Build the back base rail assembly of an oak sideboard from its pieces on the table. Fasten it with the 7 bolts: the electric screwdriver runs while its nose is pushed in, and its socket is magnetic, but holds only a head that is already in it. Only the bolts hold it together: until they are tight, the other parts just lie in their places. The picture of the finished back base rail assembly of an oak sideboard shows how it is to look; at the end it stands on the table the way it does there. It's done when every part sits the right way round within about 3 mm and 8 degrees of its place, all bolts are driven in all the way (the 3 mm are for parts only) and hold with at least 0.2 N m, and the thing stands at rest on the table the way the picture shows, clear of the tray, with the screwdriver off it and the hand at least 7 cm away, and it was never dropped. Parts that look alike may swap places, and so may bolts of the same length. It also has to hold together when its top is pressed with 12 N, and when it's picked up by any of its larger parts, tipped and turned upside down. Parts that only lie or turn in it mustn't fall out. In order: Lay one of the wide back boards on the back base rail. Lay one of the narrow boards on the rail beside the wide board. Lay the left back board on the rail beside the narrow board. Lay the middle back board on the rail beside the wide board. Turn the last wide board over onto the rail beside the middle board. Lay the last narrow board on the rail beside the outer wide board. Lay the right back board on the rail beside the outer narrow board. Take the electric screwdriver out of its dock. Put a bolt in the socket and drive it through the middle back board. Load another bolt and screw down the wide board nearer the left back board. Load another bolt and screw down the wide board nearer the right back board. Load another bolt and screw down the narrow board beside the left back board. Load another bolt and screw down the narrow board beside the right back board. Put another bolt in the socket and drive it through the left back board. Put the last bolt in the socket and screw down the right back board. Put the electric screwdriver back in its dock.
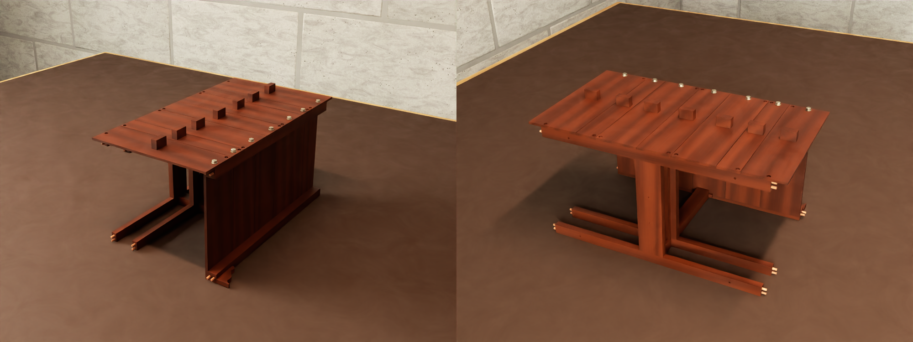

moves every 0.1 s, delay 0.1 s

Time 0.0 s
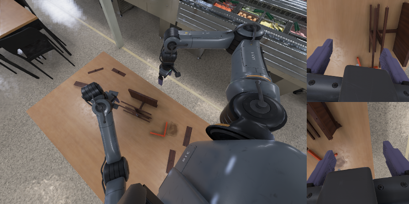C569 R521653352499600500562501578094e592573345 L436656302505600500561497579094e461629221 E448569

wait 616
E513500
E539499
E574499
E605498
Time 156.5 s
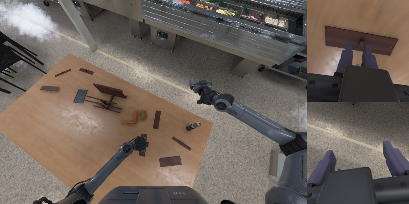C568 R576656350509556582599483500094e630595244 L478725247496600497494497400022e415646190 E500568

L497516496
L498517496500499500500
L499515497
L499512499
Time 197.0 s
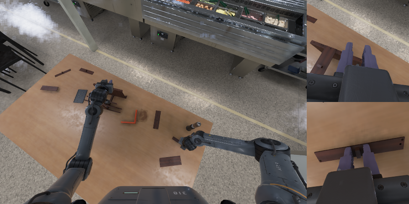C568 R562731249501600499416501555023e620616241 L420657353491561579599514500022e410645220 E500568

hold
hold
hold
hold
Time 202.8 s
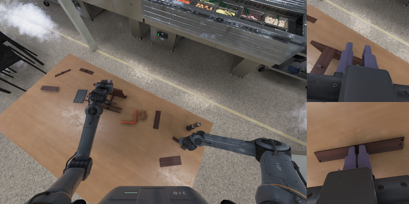C568 R562731249500600499416501555007e620615240 L420657353491561579599514500022e410645220 E500568

R500482501
R499473502
R496466506501501500500e509485504
R492462509503502501500
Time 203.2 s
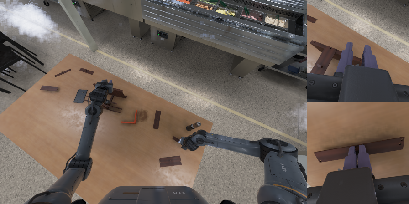C568 R561723249500600499416500555007e623612240 L420657353491561579599514500022e410645220 E500568

R487460514504503503500
R483459518505504504500
R481461522507505504500
R479467525508506505500
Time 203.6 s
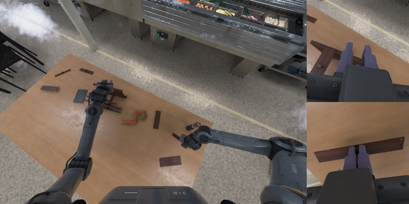C568 R555704256495600507419492559007e626605243 L420657353491561579599514500022e410645220 E500568

R475474528509507506500
R472480532510509507500e495500510
R473486535511510508500
R475490537512511508500
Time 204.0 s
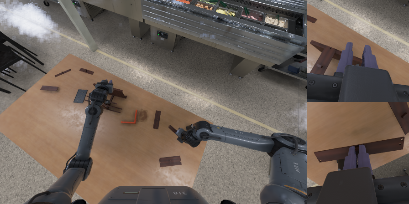C568 R546694266489597520427479565007e625605245 L420657353491561579599514500022e410645220 E500568

R479495536512511508500
R481497536511512508500
R485499536511512507500
R488500536511513506500
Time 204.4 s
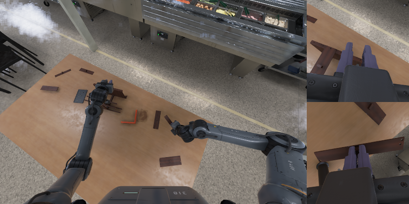C568 R535692283482590540445457572007e621609247 L420657353491561579599514500022e410645220 E500568

R492501535510514506500e491507506
R495500534509515506500
R498499535507515505500
R499499535506516504500
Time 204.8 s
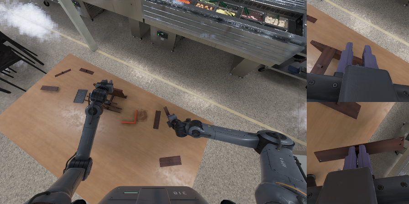C568 R531692298485582555465443574007e617612249 L420657353491561579599514500022e410645220 E500568

R498498536505517504500
R496495535503517504500
R495492534501517504500
R494489533500517505500
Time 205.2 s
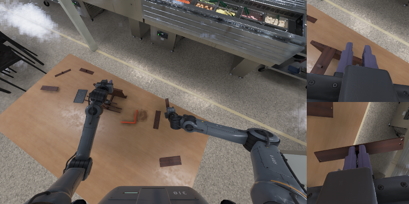C568 R529691313495578563488437577007e608619252 L420657353491561579599514500022e410645220 E500568

R491487531498517505500
R487485529497516506500
R484484528497516507500
R484484528497516508500
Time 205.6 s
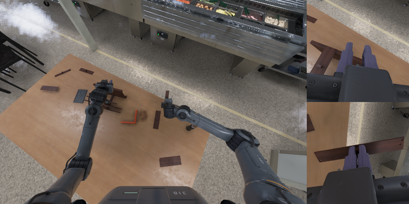C568 R525686325503580561510440579007e598627251 L420657353491561579599514500022e410645220 E500568

R483484525497515509500
R483484523497514510500
R484485520497513512500
R485486517497512513500
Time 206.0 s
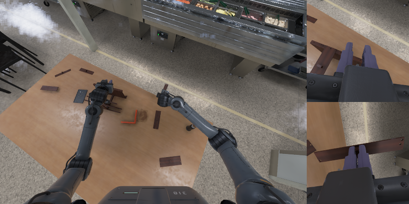C568 R517679336505583555537447577007e581634252 L420657353491561579599514500022e410645220 E500568

R485488514497510513500
R484490513497510514500
R485492511497509515500
R487493509497508515500
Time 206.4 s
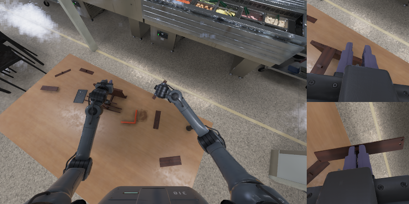C568 R509673343495587550561463570007e566637251 L420657353491561579599514500022e410645220 E500568

R488494508497508514500
R489495508497506512500
R492496506498504509500
R496498503499503506500
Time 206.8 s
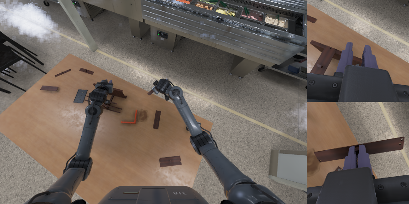C568 R504671346483587547573479565007e559638250 L420657353491561579599514500022e410645220 E500568

hold
hold
hold
hold
hold
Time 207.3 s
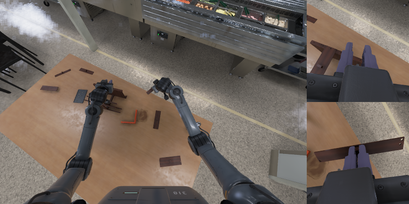C568 R503670347480586547576483563007e557638250 L420657353491561579599514500022e410645220 E500568

hold
B501501503
B505507514
B511517532
R496499502 B515526547
B517529552
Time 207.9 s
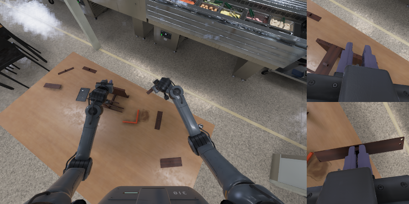C568 R500670347480586546575483564007e554638251 L417657352491561579599514501022e407644220 E500568

R498500500499500500500 B516526547
B511518533
B505508516
R504501498 B505505513
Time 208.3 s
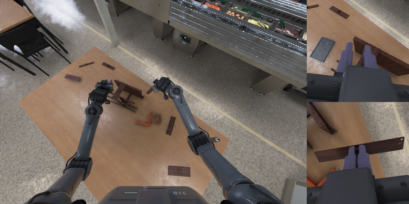C568 R500672352479587546575484565007e556641255 L417660356490561579599514501022e410647222 E500568

B511511527
B518519544
B522523553
B521522551
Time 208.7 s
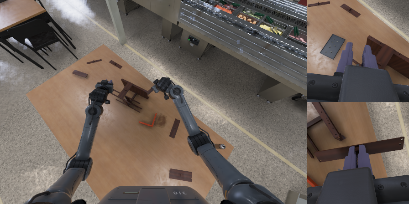C569 R503669348480587546575484564007e557637251 L420657353491561579599514501022e410644221 E500568

B516517539
B508509520
B505505512
B510507521
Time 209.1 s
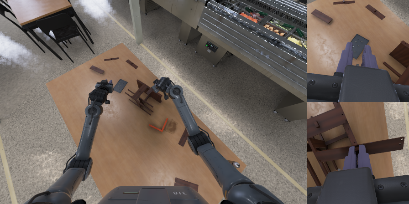C568 R503673352480587546576484563007e556641254 L420660357492561579599514500022e410648224 E500568

B518512538
B524517551
B525519554
B522516546
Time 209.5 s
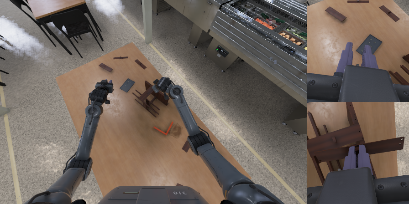C568 R494670352478587545572484567007e551638259 L411657353488561579599514505022e407645219 E500568

B515510531
B506504513
hold
hold
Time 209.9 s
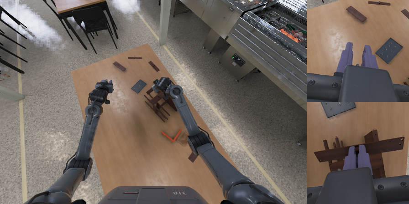C568 R504674347481587546577484562007e556642248 L421661354493561579599514498022e409648221 E500568

hold
hold
hold
hold
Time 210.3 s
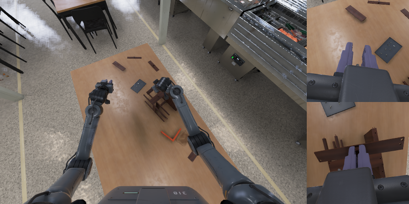C568 R504674347481587546577484562007e556642248 L421661354493561579599514498022e409648221 E500568

hold
hold
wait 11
R500501500498500499500
R501503501496501498500
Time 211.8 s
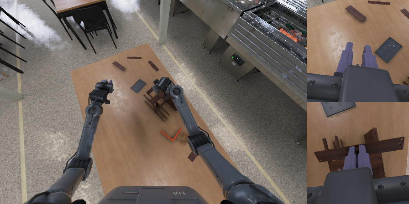C568 R504674347481587546577484562007e555641249 L421661354493561579599514498022e409648221 E500568

R502506502494502497500
R502508501491502496500
R502509500489501495500
R502510500487501495500
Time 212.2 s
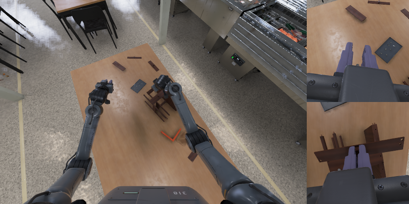C568 R504676347486592536577487562007e550638253 L421661354493561579599514498022e409648221 E500568

R501510498486501494500
R499510497486500494500
R499511496486499495500
R499512496486498496500
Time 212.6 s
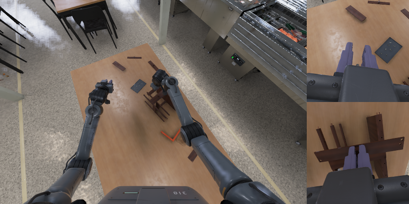C568 R504681347494599516577494564007e543629262 L421661354493561579599514498022e409648221 E500568

R499514496489498497500
R499514496492499498500
R500513497495500498500
R500510499
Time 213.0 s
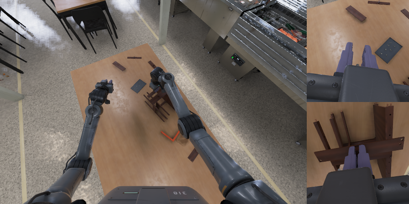C568 R504686345498600500575502566007e540621268 L421661354493561579599514498022e409648221 E500568

hold
hold
R500500500
hold
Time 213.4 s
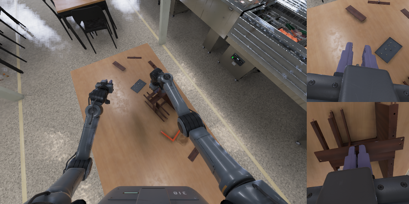C568 R504688345499600499575501566007e540621268 L421661354493561579599514498022e409648221 E500568

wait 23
R500501500
R500502501
R499504501
R499508501
R499512500
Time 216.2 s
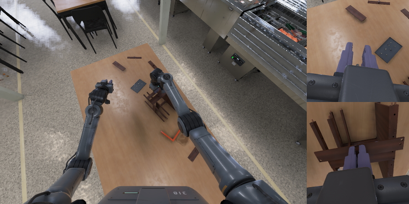C568 R504689345499600499575501566007e540620269 L421661354493561579599514498022e409648221 E500568

R500512500
R500510499
R500506500
R500504500
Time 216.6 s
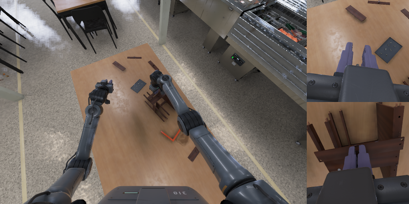C568 R504695345499600499575501566007e540619270 L421661354493561579599514498022e409648221 E500568

R499501501
hold
hold
hold
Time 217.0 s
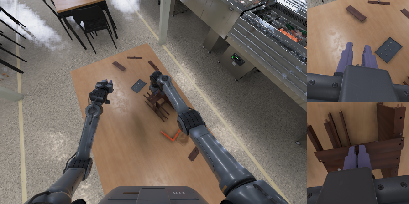C568 R503695345499600499575501566007e540618270 L421661354493561579599514498022e409648221 E500568

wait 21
R500501500
R500502500
hold
hold
hold
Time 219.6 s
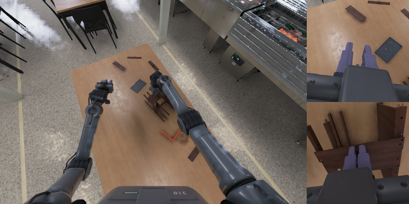C568 R503696345499600499575501566007e540618270 L421661354493561579599514498022e409648221 E500568

R500502500
R500503500
R500503499
R500503499
hold
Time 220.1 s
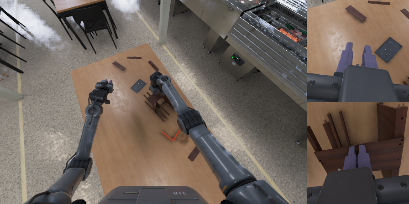C568 R503696345499600500575501566007e539618270 L421661354493561579599514498022e409648221 E500568

R499503500
hold
hold
hold
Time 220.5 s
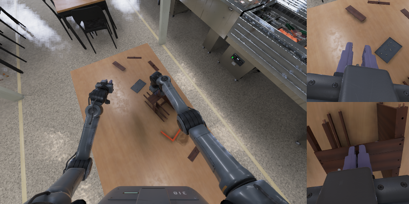C568 R503697345499600499575501566007e539617271 L421661354493561579599514498022e409648221 E500568

hold
hold
hold
hold
hold
hold
hold
hold
hold
hold
hold
hold
hold
hold
hold
hold
hold
hold
hold
hold
hold
hold
hold
hold
hold
hold
hold
R499503500
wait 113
R499503499500499501515
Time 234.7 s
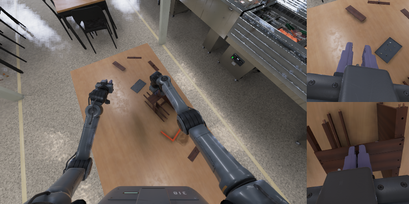C568 R503697346499600499575501566007e539617271 L421661354493561579599514498022e409648221 E500568

hold
R499503499500500500500
hold
hold
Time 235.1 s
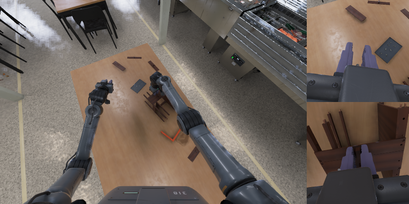C568 R503697345498600499575502566022e539617271 L421661354493561579599514498022e409648221 E500568

R501501501
R501500500
R500496500
R500491501
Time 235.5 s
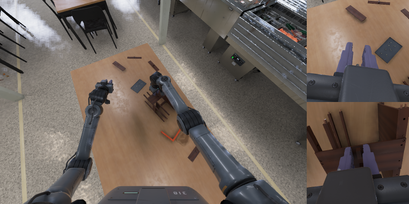C568 R503697345499600499575502566022e539617271 L421661354493561579599514498022e409648221 E500568

R499483501502500500500
R497478501505501499500
R495478500509502498500
R493480498512503497500
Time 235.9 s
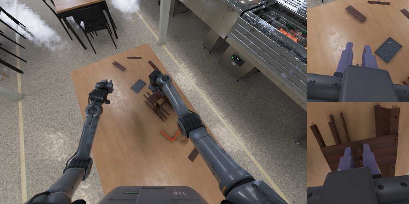C568 R502689346500600505576497565022e541622268 L421661354493561579599514498022e409648221 E500568

R492485494515503497500
R491492489516503498500
R493500480514502499500
R494504471512501499500
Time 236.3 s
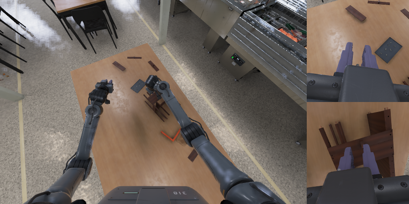C568 R498685340504596529578479559022e549636255 L421661354493561579599514498022e409648221 E500568

R496507463509500499500
R498508458506499499500
R499509457502498499500
R499510457498497499500
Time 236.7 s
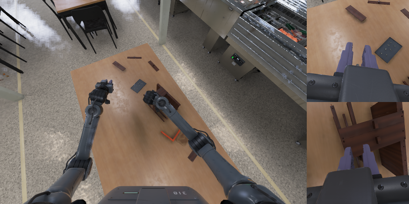C568 R497687325506592538577472557022e558643247 L421661354493561579599514498022e409648221 E500568

R498514458495496498500
R497517457494494497500
R495519456492493497500
R493520455491493497500
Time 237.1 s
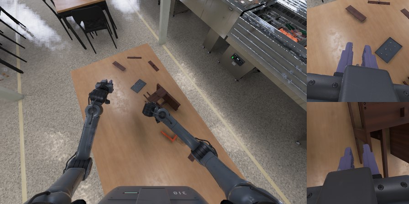C568 R496695303506595531571474566022e562649233 L421661354493561579599514498022e409648221 E500568

R490519456491493497500
R489518458490493497500
R486517458490493497500
R483517457491494498500
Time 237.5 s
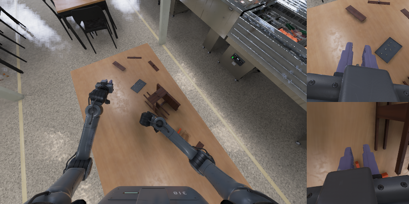C568 R491702284508598517562482576022e557652224 L421661354493561579599514498022e409648221 E500568

R481517458492495500500
R480517460492495501500
R480518461494496501500
R479520460495497502500
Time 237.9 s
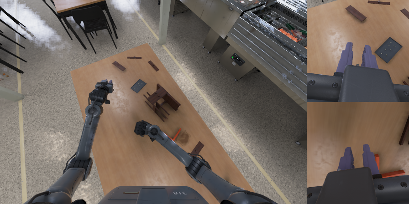C568 R482710267506600507556491582022e553653217 L421661354493561579599514498022e409648221 E500568

R479523460495497503500
R480524461496498504500
R485522465497499504500
R490519471497499503500
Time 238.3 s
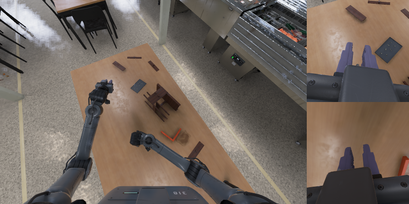C568 R474719250501600501554498584022e552654213 L421661354493561579599514498022e409648221 E500568

R493513479498499502500
R494507487
R497503494500500501500
hold
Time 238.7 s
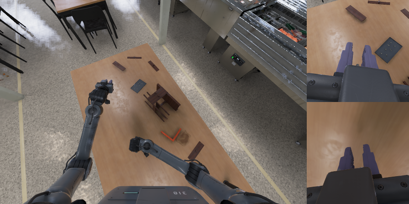C568 R471723244499600500553501584022e552654212 L421661354493561579599514498022e409648221 E500568

R500500500
hold
hold
hold
B500499503
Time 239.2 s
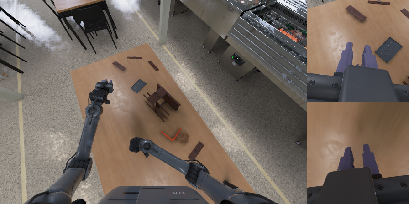C568 R471723244499600500553501585022e552654212 L421661354493561579599514498022e409648221 E500568

B498493515
B496485532
B494477548
B494472558
